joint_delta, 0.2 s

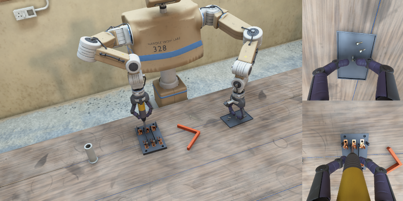R joints 113 35 -124 120 -63 5 86, 341 -257 136, 1 1 -100, 9 100 1, 26, tips 0 -22 146, 0 20 146. L joints 82 23 -105 75 -70 -3 155, 430 231 21, -1 0 -100, -98 -21 1, 14, tips 0 15 130, 0 -15 130. Torso joints 496. Base. Camera 1372 -416 1025, -78 16 -61, 29 95 -12

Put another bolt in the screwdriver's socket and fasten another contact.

R493502497499505493497485t500522491i500467483 L500500500500500500500501t500500500i500500499
